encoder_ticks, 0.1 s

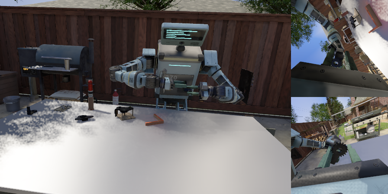R joints 101 47 -82 106 -13 30 -84, 493 -19 271, 1 100 -2, 99 -1 -10, 49. L joints 61 38 -41 113 122 -44 163, 447 25 225, 0 -100 0, 70 -1 -71, 34. Torso joints 389. Base. Camera 1684 -258 522, -96 0 -28, -1 100 5
3197,2581,1114,3259,1897,2394,1091,49,2746,2481,1581,3333,3436,1543,3898,34,389,0,0,2048

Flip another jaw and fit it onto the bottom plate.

3241,2615,1069,3278,1885,2401,1158,39,2722,2512,1620,3334,3474,1511,3872,34,389,0,0,2048
